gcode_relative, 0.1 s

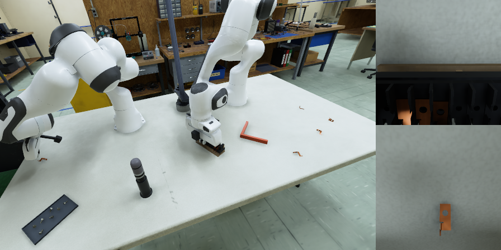R 185 -796 811, 5 -27 -96, 98 18 0, 14. L 401 -25 800, -1 4 -100, 91 40 0, 0. Camera 993 -254 1360, -78 21 -59, 31 95 -7

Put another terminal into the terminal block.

T1 G91 G1 X-0.1 Y0.0 Z0.0
T2 G91 G1 X-0.4 Y0.8 Z0.0
